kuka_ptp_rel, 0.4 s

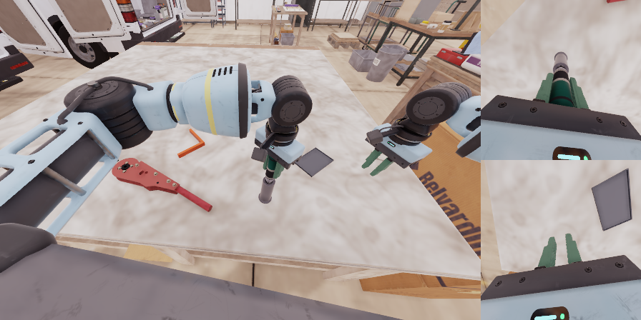R joints 123 51 -97 91 93 -87 98, 554 -319 152, 0 1 -100, 85 53 0, 19. L joints 120 8 -89 88 91 -91 38, 486 -27 167, 0 0 -100, 66 75 0, 30. Torso joints 388. Base. Head 10 49. Camera 198 13 528, 64 11 -76, 17 -98 0

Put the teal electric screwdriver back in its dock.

L: PTP_REL {A1 -0.67, A2 -0.08, A3 -0.37, A4 -0.10, A5 -0.65, A6 0.48, A7 -0.03}
L: GRIP(0.0)
